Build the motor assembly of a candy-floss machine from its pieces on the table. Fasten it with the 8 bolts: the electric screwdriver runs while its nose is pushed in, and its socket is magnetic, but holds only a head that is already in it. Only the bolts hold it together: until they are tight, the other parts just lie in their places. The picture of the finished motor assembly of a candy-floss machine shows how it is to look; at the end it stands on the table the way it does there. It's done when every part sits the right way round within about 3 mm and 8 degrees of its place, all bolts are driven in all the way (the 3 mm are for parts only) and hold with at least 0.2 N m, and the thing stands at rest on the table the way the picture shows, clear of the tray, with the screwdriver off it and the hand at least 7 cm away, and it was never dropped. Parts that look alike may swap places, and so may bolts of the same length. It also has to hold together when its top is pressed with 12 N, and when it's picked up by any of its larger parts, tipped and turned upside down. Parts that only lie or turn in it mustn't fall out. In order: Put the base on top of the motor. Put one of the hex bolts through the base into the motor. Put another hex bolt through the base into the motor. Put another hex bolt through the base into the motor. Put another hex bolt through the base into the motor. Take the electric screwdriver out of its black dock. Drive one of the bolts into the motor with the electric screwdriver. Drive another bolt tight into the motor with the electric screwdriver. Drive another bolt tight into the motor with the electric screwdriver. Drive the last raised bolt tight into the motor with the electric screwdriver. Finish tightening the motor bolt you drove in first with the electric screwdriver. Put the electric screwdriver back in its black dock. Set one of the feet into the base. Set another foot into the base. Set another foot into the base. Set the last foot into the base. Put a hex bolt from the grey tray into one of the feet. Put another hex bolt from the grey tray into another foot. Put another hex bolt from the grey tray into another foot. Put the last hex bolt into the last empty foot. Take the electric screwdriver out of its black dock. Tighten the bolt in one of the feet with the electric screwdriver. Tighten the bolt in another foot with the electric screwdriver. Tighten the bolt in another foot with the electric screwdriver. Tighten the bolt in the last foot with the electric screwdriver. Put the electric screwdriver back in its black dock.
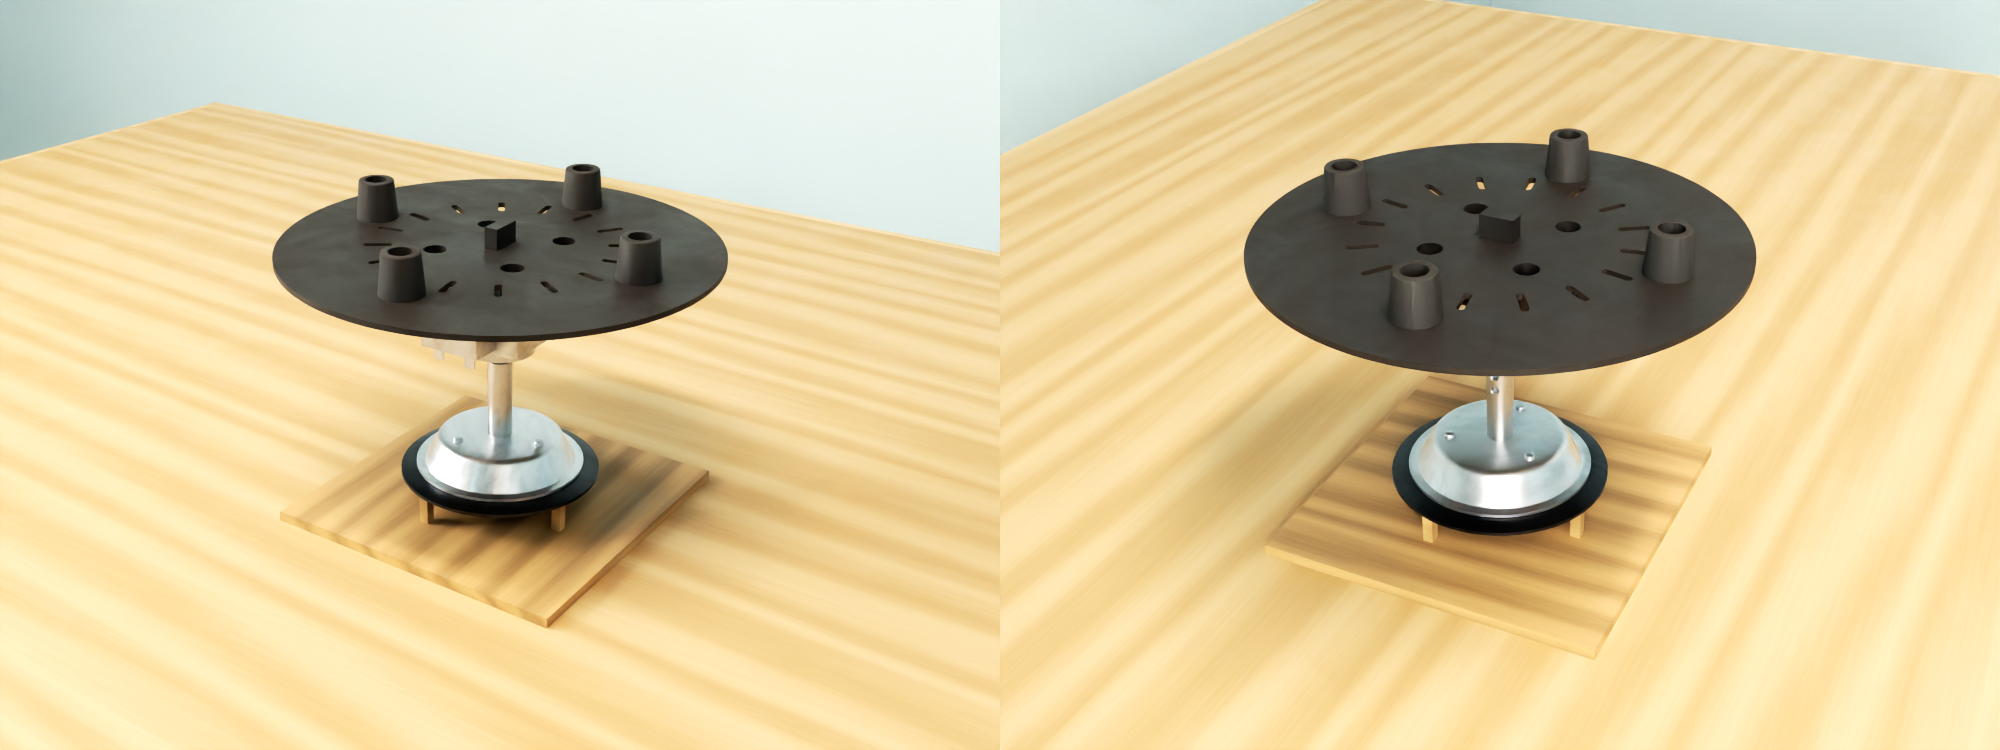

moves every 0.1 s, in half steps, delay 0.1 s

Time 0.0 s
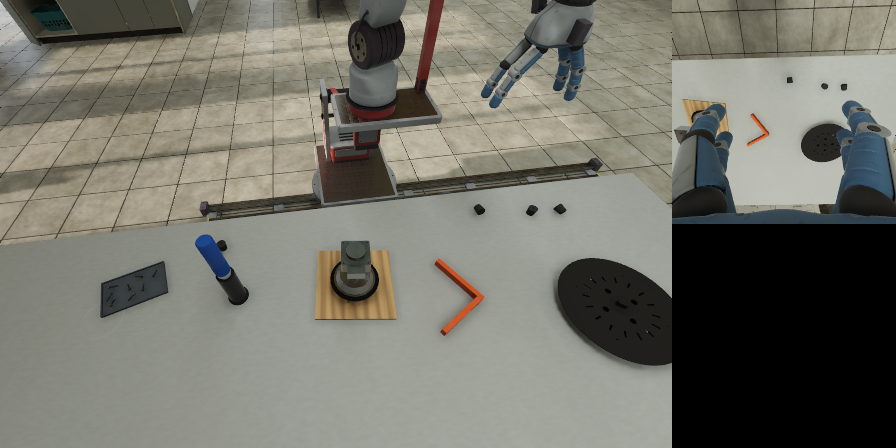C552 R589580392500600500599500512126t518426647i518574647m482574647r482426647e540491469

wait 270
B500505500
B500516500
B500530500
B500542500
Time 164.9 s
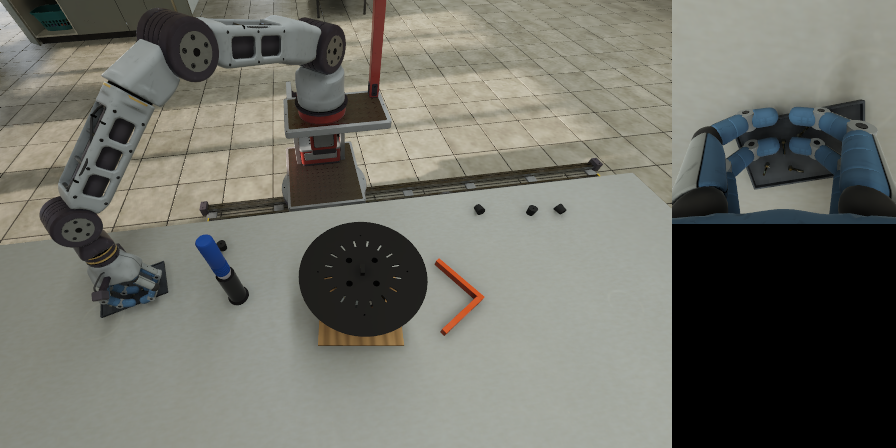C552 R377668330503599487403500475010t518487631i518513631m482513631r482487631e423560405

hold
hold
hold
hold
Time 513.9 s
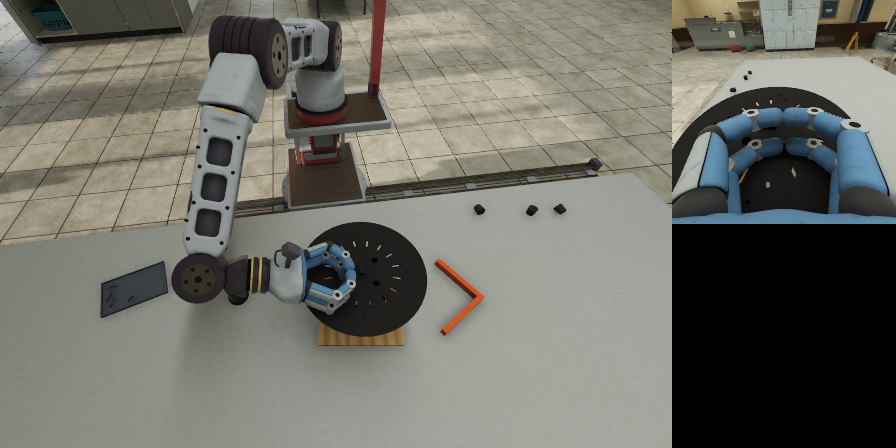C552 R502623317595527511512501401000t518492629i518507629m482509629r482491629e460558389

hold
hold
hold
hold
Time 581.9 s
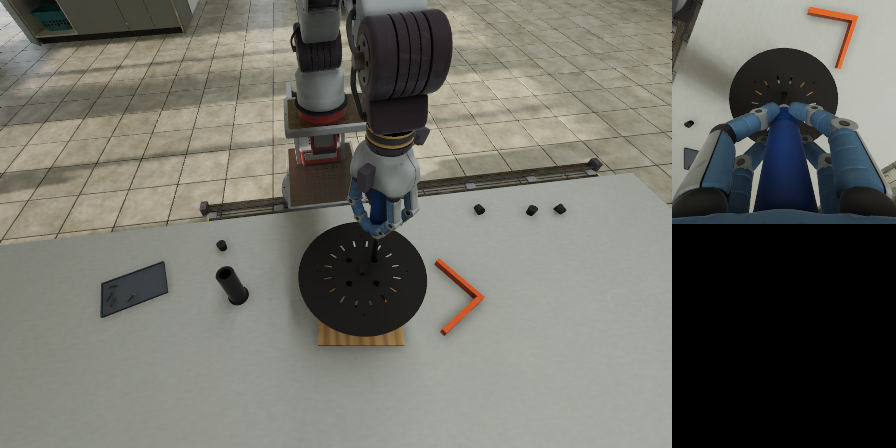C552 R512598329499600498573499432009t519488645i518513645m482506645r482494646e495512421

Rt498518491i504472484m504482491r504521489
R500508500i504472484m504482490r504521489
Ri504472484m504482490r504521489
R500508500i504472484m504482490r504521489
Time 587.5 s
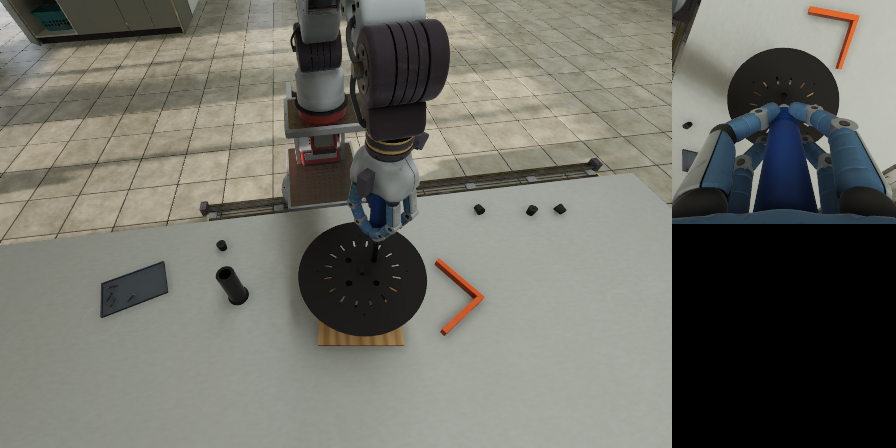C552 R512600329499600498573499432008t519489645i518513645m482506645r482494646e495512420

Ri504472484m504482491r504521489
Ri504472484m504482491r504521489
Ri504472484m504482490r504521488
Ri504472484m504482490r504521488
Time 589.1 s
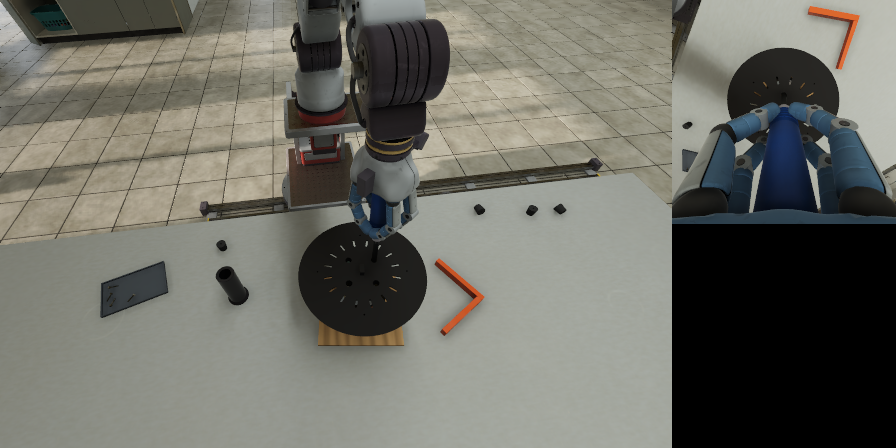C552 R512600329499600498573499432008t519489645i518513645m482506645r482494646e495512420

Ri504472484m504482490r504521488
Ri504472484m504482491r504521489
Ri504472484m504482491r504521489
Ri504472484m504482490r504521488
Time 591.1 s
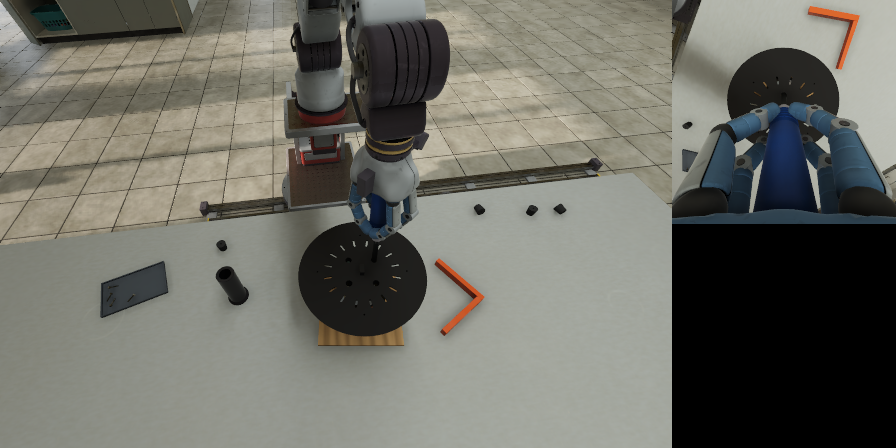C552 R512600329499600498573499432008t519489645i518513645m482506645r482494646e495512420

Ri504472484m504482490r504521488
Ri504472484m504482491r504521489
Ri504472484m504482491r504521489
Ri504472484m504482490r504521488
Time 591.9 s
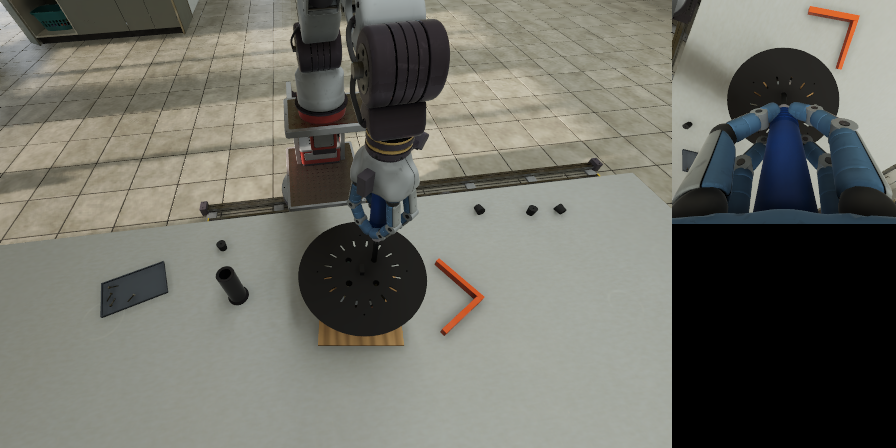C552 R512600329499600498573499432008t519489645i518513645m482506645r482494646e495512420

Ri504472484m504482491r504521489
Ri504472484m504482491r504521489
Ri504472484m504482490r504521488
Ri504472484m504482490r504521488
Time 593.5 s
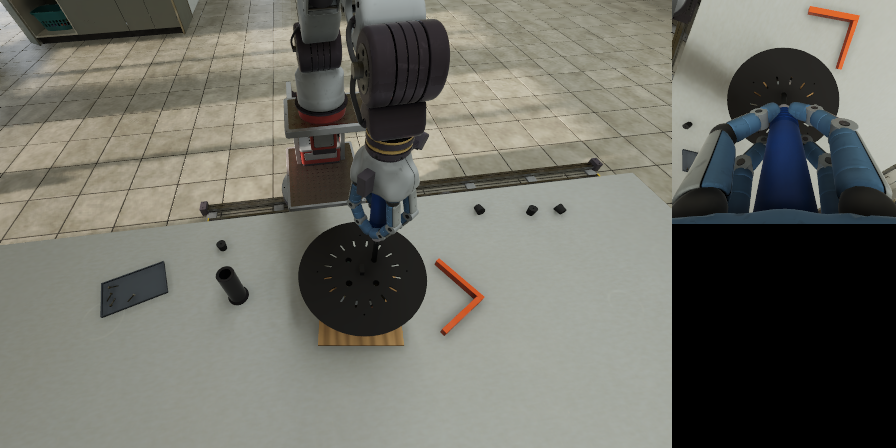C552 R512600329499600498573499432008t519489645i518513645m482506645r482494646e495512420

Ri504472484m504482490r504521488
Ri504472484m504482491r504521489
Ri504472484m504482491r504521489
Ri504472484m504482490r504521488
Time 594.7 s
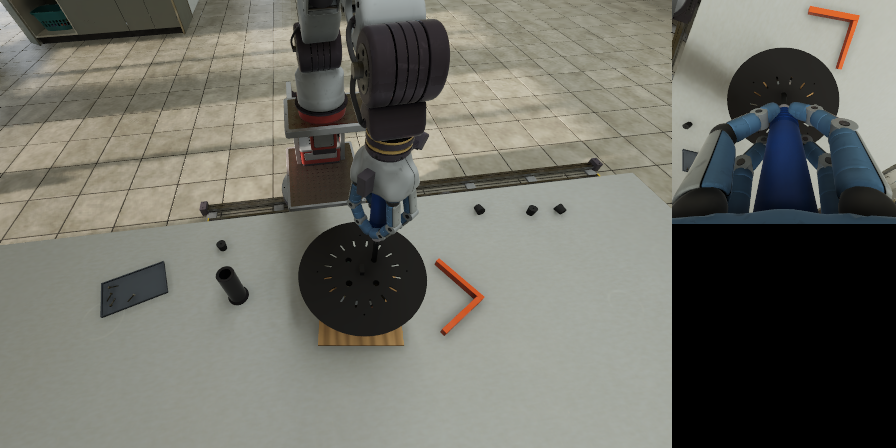C552 R512600329499600498573499432008t519489645i518513645m482506645r482494646e495512420

Ri504472484m504482490r504521488
Ri504472484m504482490r504521488
Ri504472484m504482490r504521488
Ri504472484m504482490r504521488
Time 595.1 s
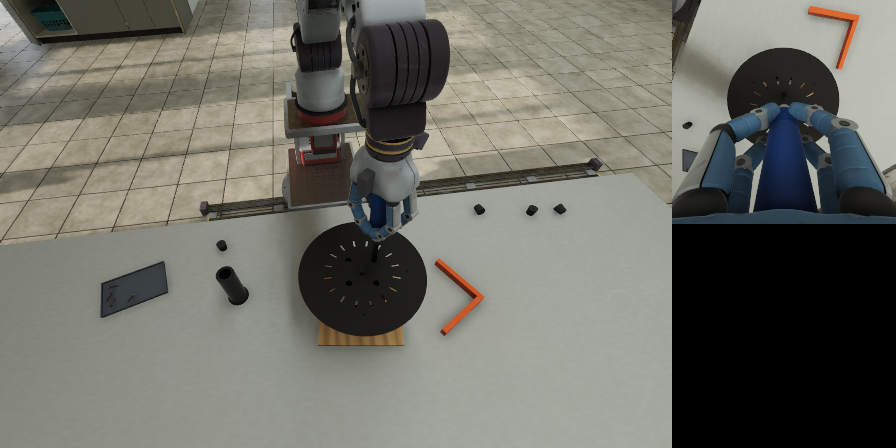C552 R512600329499600498573499432008t519489645i518513645m482506645r482494646e495512420

Ri504472484m504482490r504521488
Ri504472484m504482490r504521488
Ri504472484m504482490r504521488
Ri504472484m504482490r504521488
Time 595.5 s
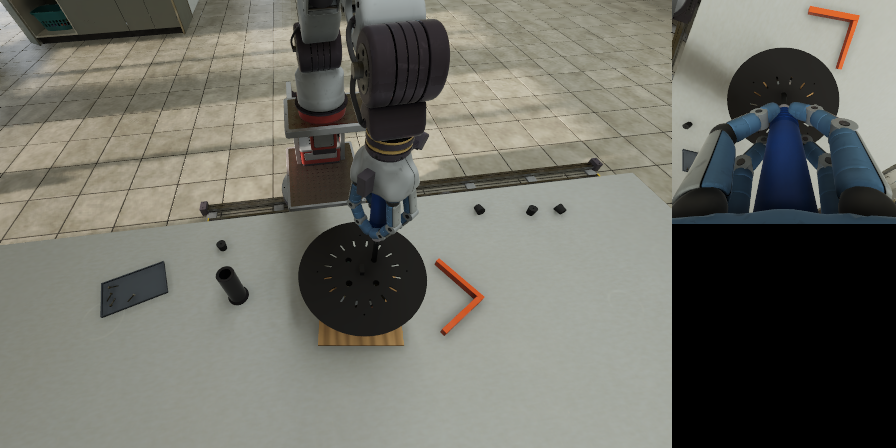C552 R512600329499600498573499432008t519489645i518513645m482506645r482494646e495512420

Ri504472484m504482491r504521489
Ri504472484m504482491r504521489
Ri504472484m504482490r504521488
Ri504472484m504482490r504521488
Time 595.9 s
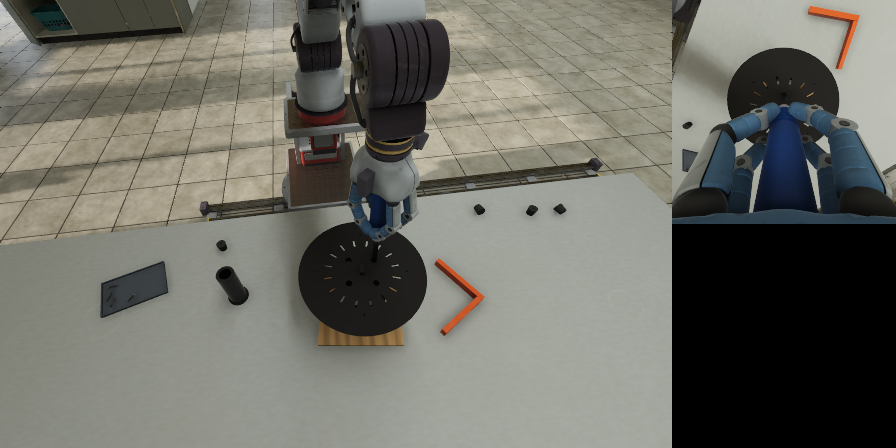C552 R512600329499600498573499432008t519489645i518513645m482506645r482494646e495512420

Ri504472484m504482490r504521488
Ri504472484m504482490r504521488
Ri504472484m504482490r504521488
Ri504472484m504482490r504521488
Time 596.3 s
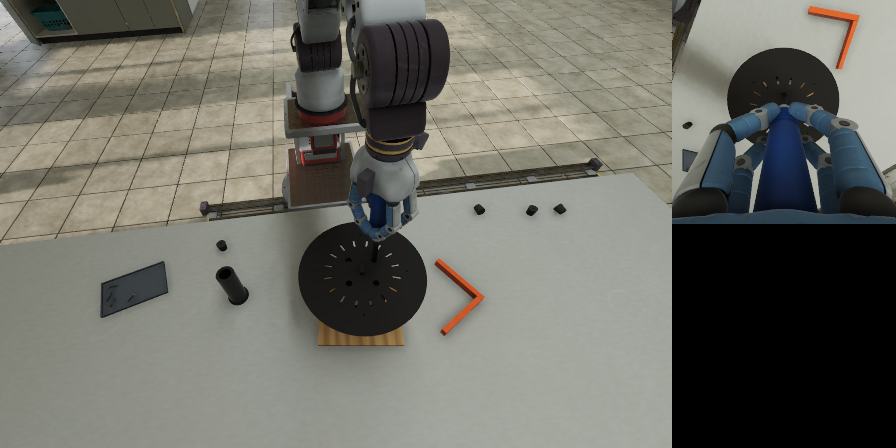C552 R512600329499600498573499432008t519489645i518513645m482506645r482494646e495512420

Ri504472484m504482490r504521488
Ri504472484m504482490r504521488
Ri504472484m505482491r504521489
Ri504472484m505482491r504521489
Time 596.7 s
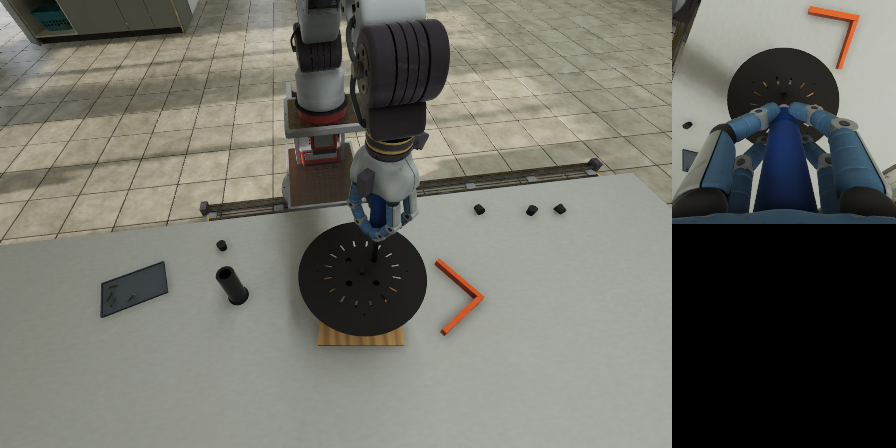C552 R512600329499600498573499432008t519489645i518513645m482506645r482494646e495512420

Ri504472484m505482490r504521488
Ri504472484m505482490r504521488
Ri504472484m505482490r504521488
Ri504472484m505482490r504521488
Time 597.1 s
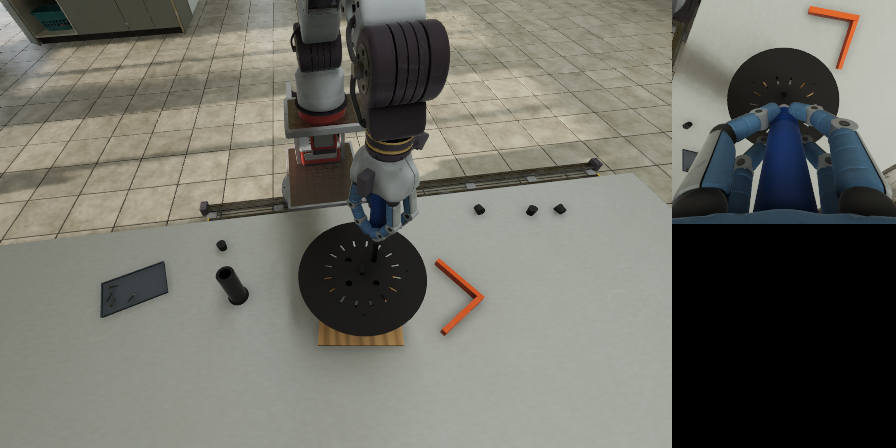C552 R512600329499600498573499432008t519489645i518513645m482506645r482494646e495512420

Ri504472484m505482490r505521488
Ri504472484m505482490r505521488
Ri504472484m505482490r505521488
Ri504472484m505482490r505521488
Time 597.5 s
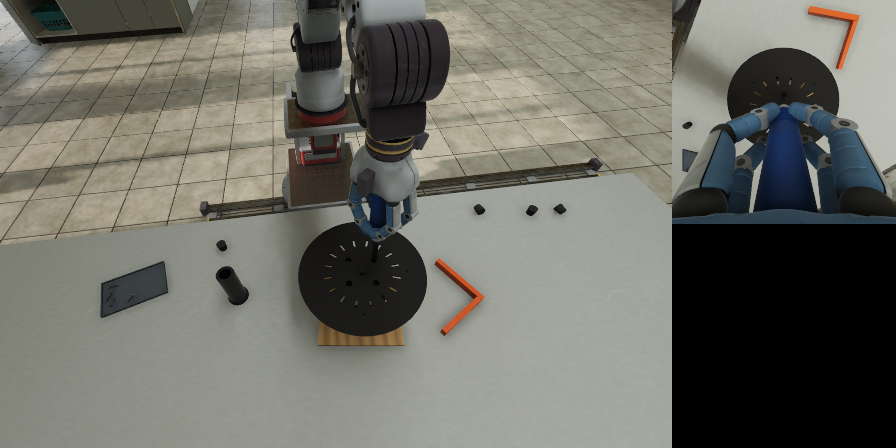C552 R512600329499600498573499432008t519489645i518513645m482506645r482494646e495512420

Ri504472484m505482490r505521488
Ri504472484m505482491r505521489
Ri504472484m505482491r505521489
Ri504472484m505482490r505521488
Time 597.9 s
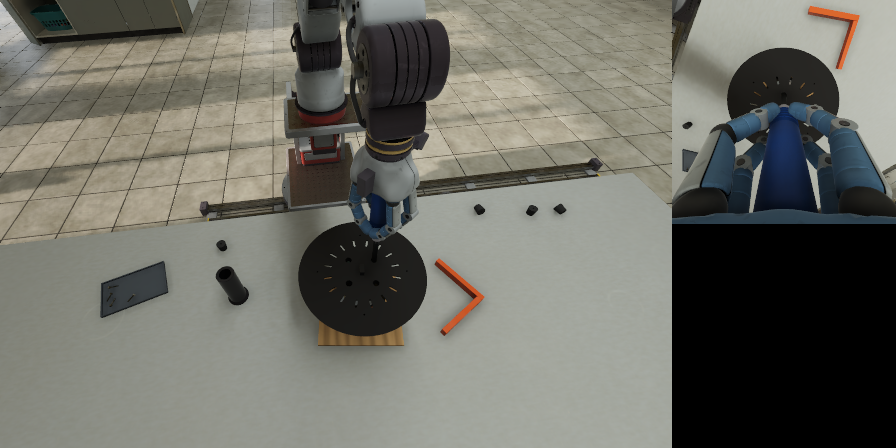C552 R512600329499600498573499432008t519489645i518513645m482506645r482494646e495512420

Ri504472484m505482490r505521488
Ri504472484m505482490r505521488
Ri504472484m505482490r505521488
Ri504472484m505482490r505521488
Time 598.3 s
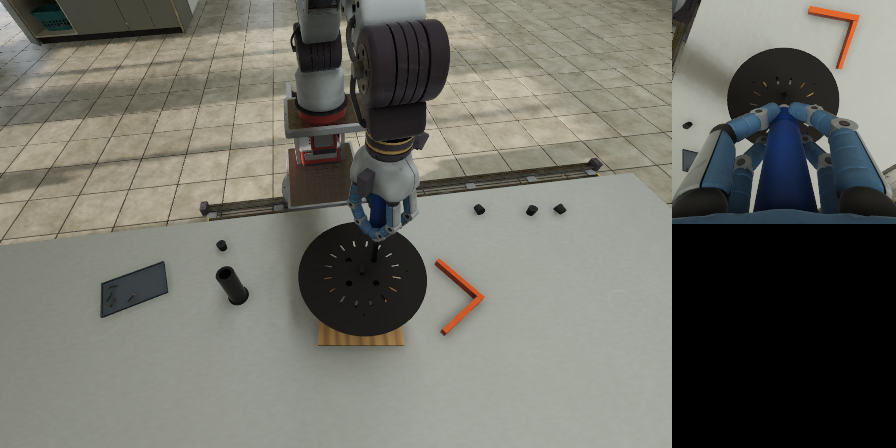C552 R512600329499600498573499432008t519489645i518513645m482506645r482494646e495512420

Ri504472484m505482490r505521488
Ri504472484m505482490r505521488
Ri504472484m505482490r505521488
Ri504472484m505482490r505521488
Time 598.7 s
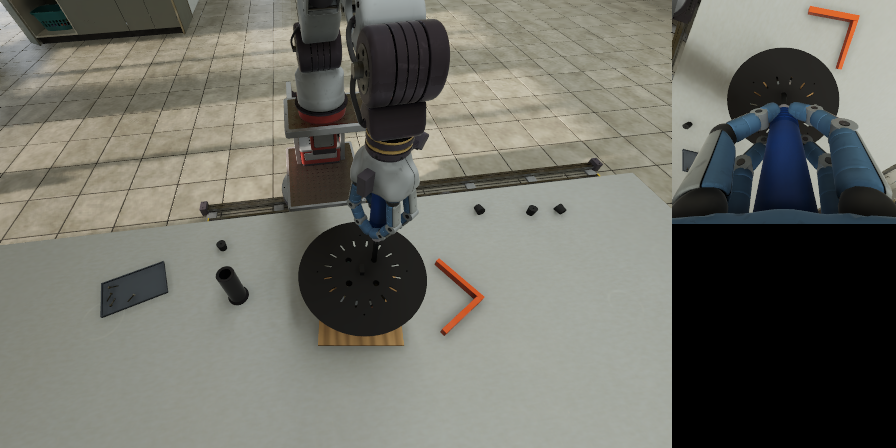C552 R512600329499600498573499432008t519489645i518513645m482506645r482494646e495512420

Ri504472484m505482490r505521488
Ri504472484m505482490r505521488
Ri504472484m505482491r505521489
Ri504472484m505482491r505521489
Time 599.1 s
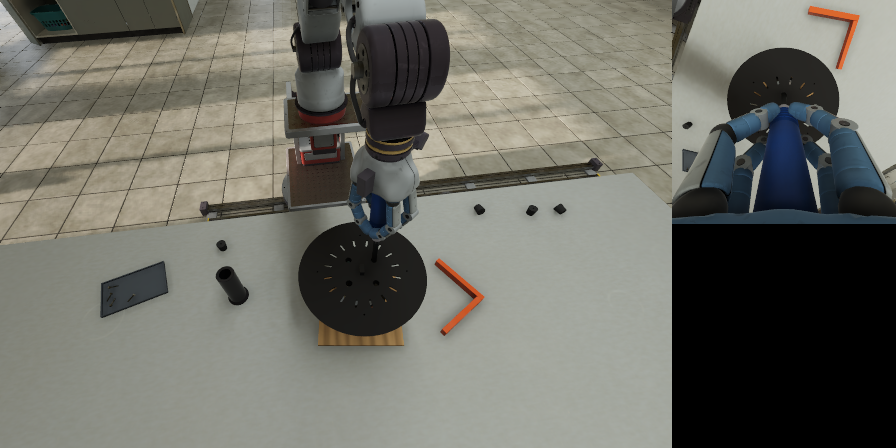C552 R512600329499600498573499432008t519489645i518513645m482506645r482494646e495512420

Ri504472484m505482490r505521488
Ri504472484m505482490r505521488
Ri504472484m505482490r505521488
Ri504472484m505482490r505521488
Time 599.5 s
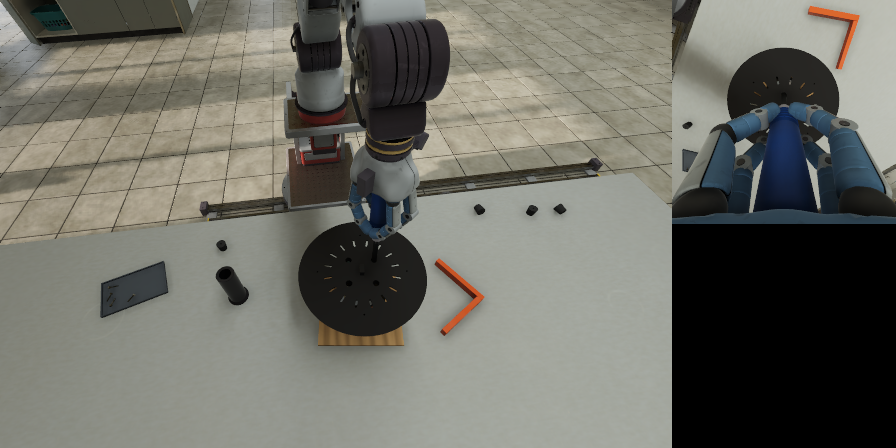C552 R512600329499600498573499432008t519489645i518513645m482506645r482494646e495512420

Ri504472484m505482490r505521488
Ri504472484m505482490r505521488
Ri504472484m505482490r505521488
Ri504472484m505482490r505521488
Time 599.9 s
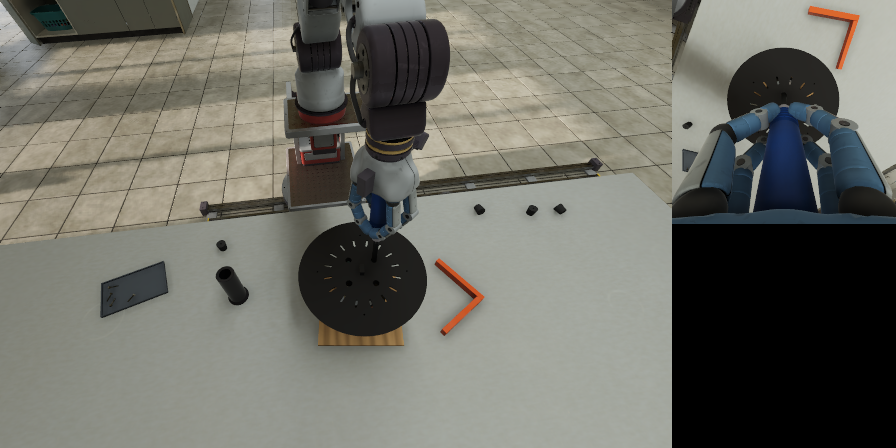C552 R512600329499600498573499432008t519489645i518513645m482506645r482494646e495512420

Ri504472484m505482490r505521488
Ri504472484m505482490r505521488
Ri504472484m505482490r505521488
Ri504472484m505482491r505521489
Ri504472484m505482491r505521489
Ri504472484m505482490r505521488
Ri504472484m505482490r505521488
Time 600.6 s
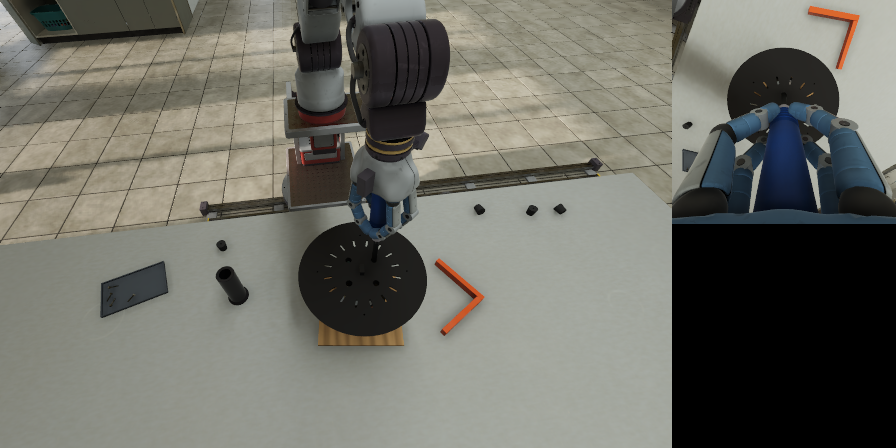C552 R512600329499600498573499432008t519489645i518513645m482506645r482494646e495512420

Ri504472484m505482490r505521488
Ri504472484m505482490r505521488
Ri504472484m505482490r505521488
Ri504472484m505482490r505521488
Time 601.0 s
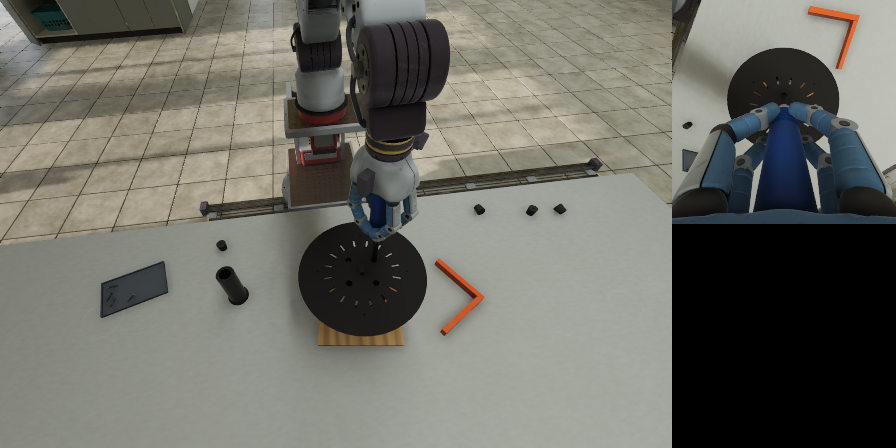C552 R512600329499600498573499432008t519489645i518513645m482506645r482494646e495512420

Ri504472484m505482490r505521488
Ri504472484m505482490r505521488
Ri504472484m505482490r505521488
Ri504472484m505482490r505521488
Ri504472484m505482490r505521488
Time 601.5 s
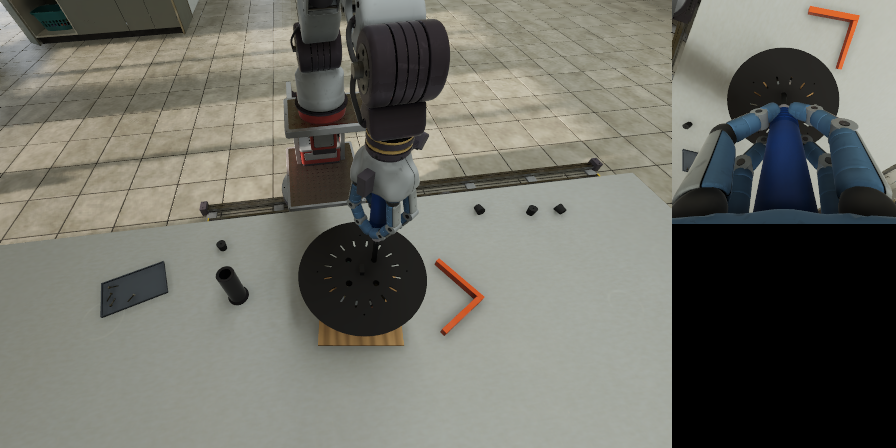C552 R512600329499600498573499432008t519489645i518513645m482506645r482494646e495512420

Ri504472484m505482491r505521489
Ri504472484m505482491r505521489
Ri504472484m505482490r505521488
Ri504472484m505482490r505521488
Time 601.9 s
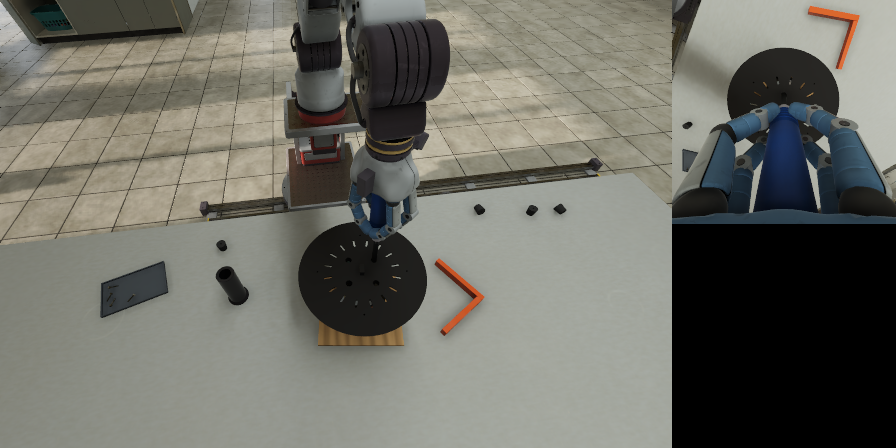C552 R512600329499600498573499432008t519489645i518513645m482506645r482494646e495512420

Ri504472484m505482490r505521488
Ri504472484m505482490r505521488
Ri504472484m505482490r505521488
Ri504472484m505482490r505521488
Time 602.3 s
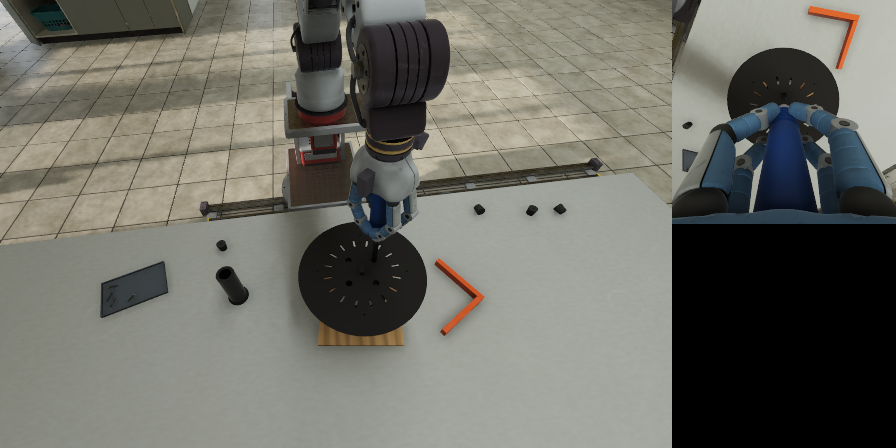C552 R512600329499600498573499432008t519489645i518513645m482506645r482494646e495512420

Ri504472484m505482490r505521488
Ri504472484m505482490r505521488
Ri504472484m505482490r505521488
Ri504472484m505482490r505521488
Ri504472484m505482490r505521488
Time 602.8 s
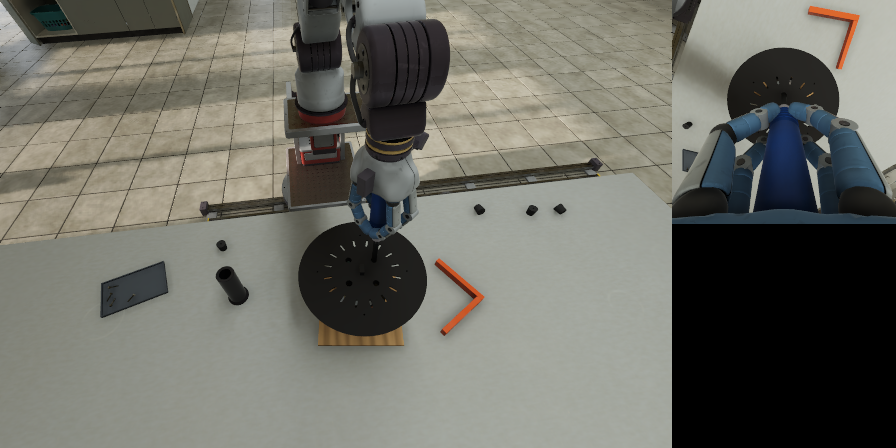C552 R512600329499600498573499432008t519489645i518513645m482506645r482494646e495512420

Ri504472484m505482490r505521488
Ri504472484m505482491r505521489
Ri504472484m505482491r505521489
Ri504472484m505482490r505521488
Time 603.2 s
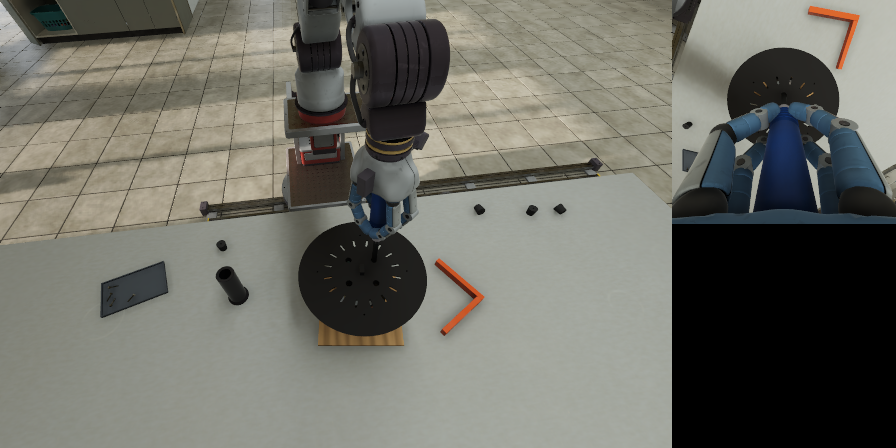C552 R512600329499600498573499432008t519489645i518513645m482506645r482494646e495512420

Ri504472484m505482490r505521488
Ri504472484m505482490r505521488
Ri504472484m505482490r505521488
Ri504472484m505482490r505521488
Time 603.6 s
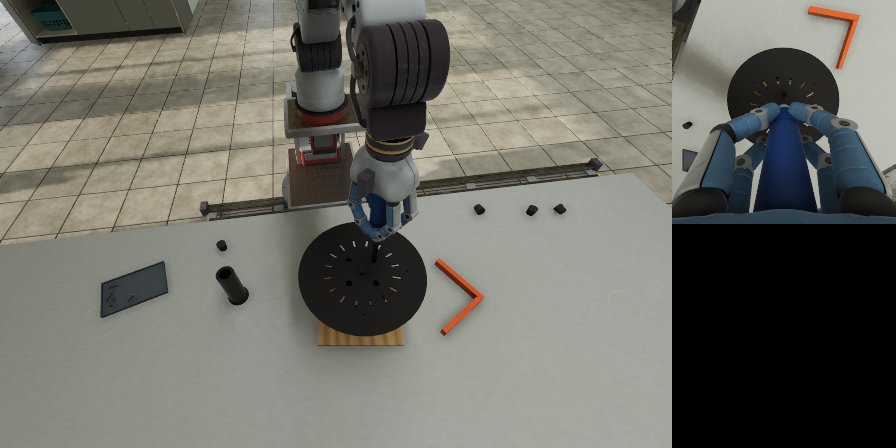C552 R512600329499600498573499432008t519489645i518513645m482506645r482494646e495512420

Ri504472484m505482490r505521488
Ri504472484m505482490r505521488
Ri504472484m505482490r505521488
Ri504472484m505482490r505521488
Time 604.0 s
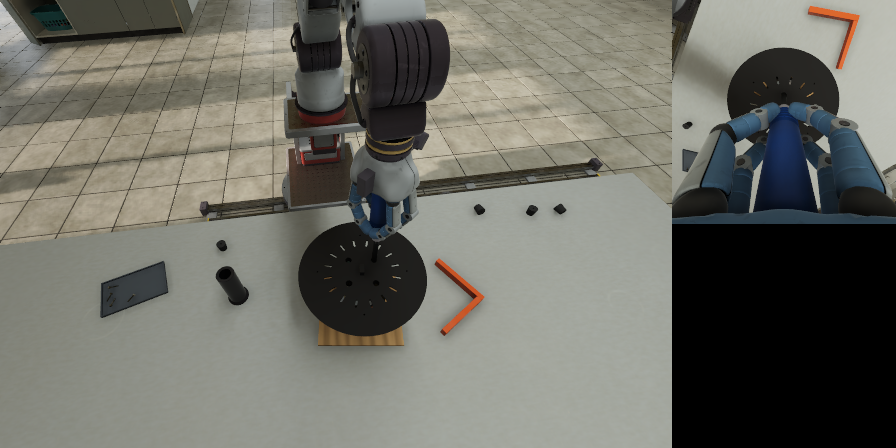C552 R512600329499600498573499432008t519489645i518513645m482506645r482494646e495512420

Ri504472483m505482490r505521488
Ri504472483m505482490r505521488
Ri504472484m505482490r505521488
Ri504472484m505482490r505521488
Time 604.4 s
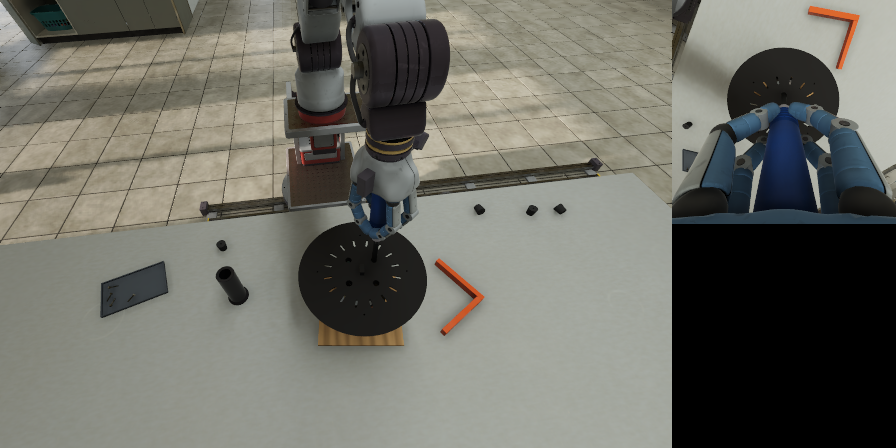C552 R512600329499600498573499432008t519489645i518513645m482506645r482494646e495512420

Ri504472484m505482490r505521488
Ri504472484m505482490r505521488
Ri504472484m505482490r505521488
Ri504472484m505482490r505521488
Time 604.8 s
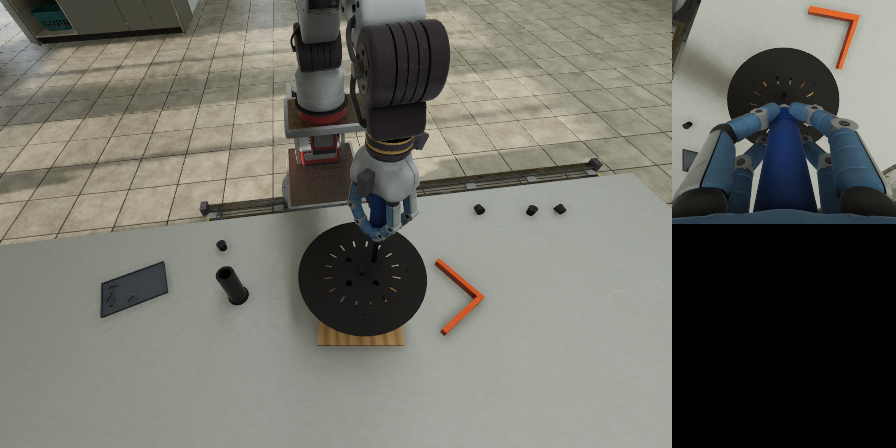C552 R512600329499600498573499432008t519489645i518513645m482506645r482494646e495512420

Ri504472484m505482490r505521488
Ri504472484m505482490r505521488
Ri504472484m505482490r505521488
Ri504472484m505482490r505521488
Ri504472484m505482490r505521488
Ri504472484m505482490r505521488
Ri504472484m505482490r505521488
Ri504472484m505482490r505521488
Ri504472484m505482490r505521488
Ri504472484m505482490r505521488
Ri504472484m505482490r505521488
Ri504472484m505482490r505521488
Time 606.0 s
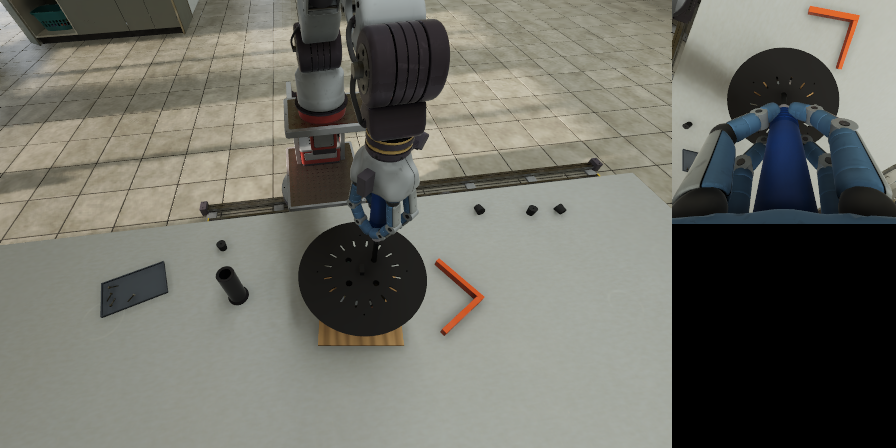C552 R512600329499600498573499432008t519489645i518513645m482506645r482494646e495512420

Ri504472484m505482490r505521488
Ri504472484m505482490r505521488
Ri504472484m505482490r505521488
Ri504472484m505482490r505521488
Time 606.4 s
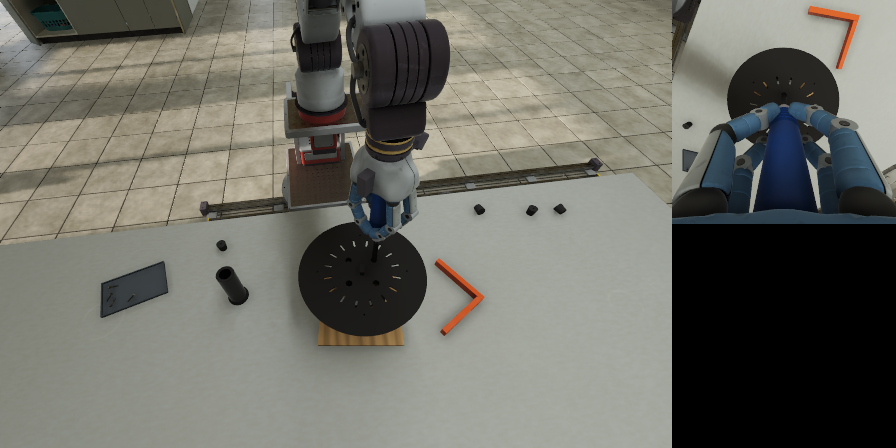C552 R512600329499600498573499432008t519489645i518513645m482506645r482494646e495512420

Ri505472484m505482490r505521488
Ri505472484m505482490r505521488
Ri505472484m505482490r505521488
Ri505472484m505482490r505521488
Ri505472484m505482490r505521488
Ri505472484m505482490r505521488
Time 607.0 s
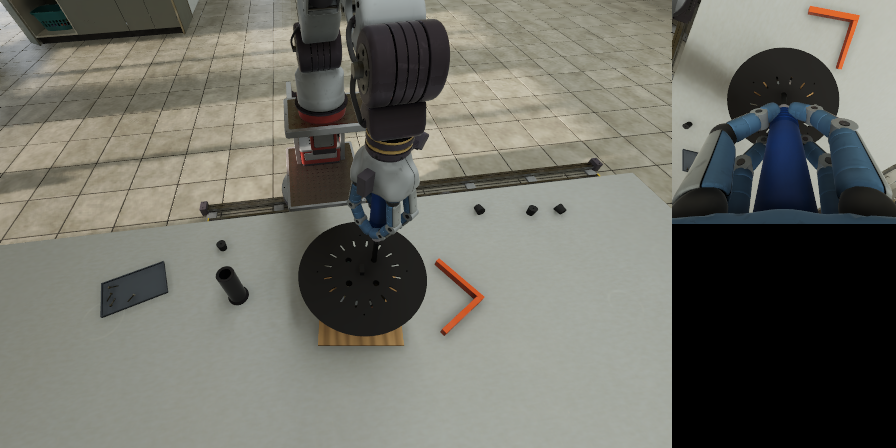C552 R512600329499600498573499432008t519489645i518513645m482506645r482494646e495512420

Ri505472484m505482490r505521488
Ri505472484m505482490r505521488
Ri505472484m505482490r505521488
Ri505472484m505482490r505521488
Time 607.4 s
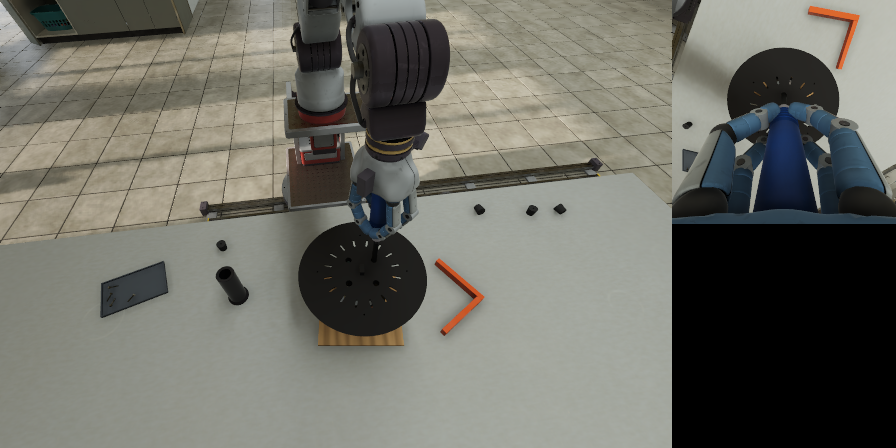C552 R512600329499600498573499432008t519489645i518513645m482506645r482494646e495512420

Ri505472484m505482490r505521488
Ri505472484m505482490r505521488
Ri505472484m505482491r505521488
Ri505472484m505482491r505521488
Ri505472484m505482490r505521488
Ri505472484m505482490r505521488
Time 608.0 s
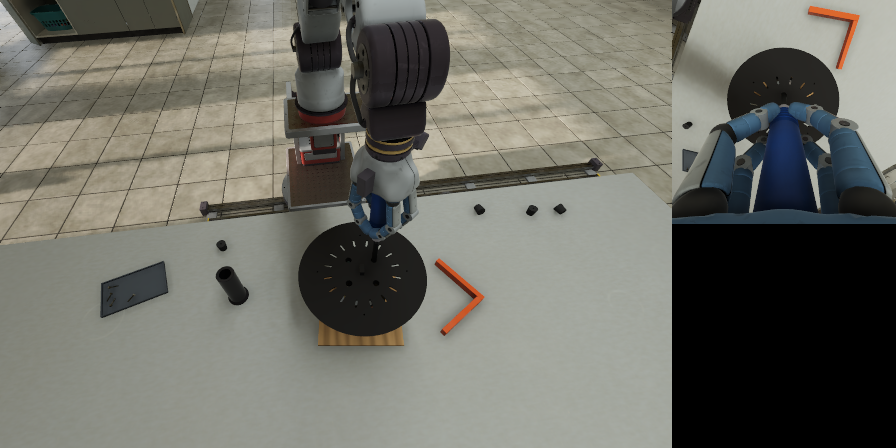C552 R512600329499600498573499432008t519489645i518513645m482506645r482494646e495512420

R500500500i505472484m505482490r505521488
R500482500i505472484m505482490r505521488
R500464500i505472484m505482490r505521488
R497446501i505472483m505482490r505521488
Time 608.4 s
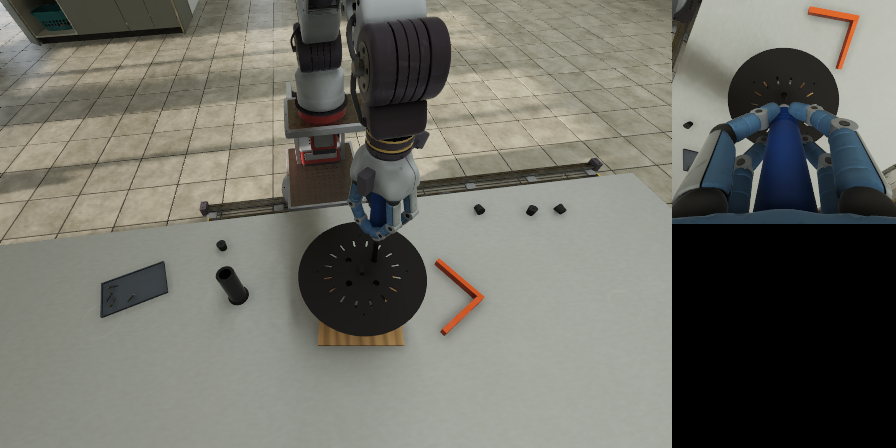C552 R512598329499600498573499432008t519489645i518513645m482506645r482494646e495511421

R497440498i505472483m505482490r505521488
R493428496i505472483m505482490r505521488
R483430490i505472484m505482490r505521488
R460464477i505472484m505482490r505521488
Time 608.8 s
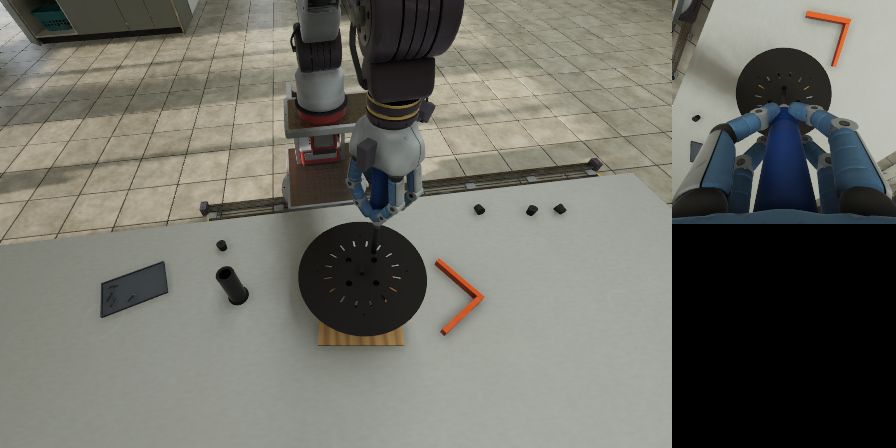C552 R511584329499600498573499432008t519489645i518513645m482506645r482494646e494510423

R445508467i505472483m505482490r505521488
R451540473i505472483m505482490r505521488
R469552482i505472484m505482490r505521488
R480544491i505472484m505482490r505521488
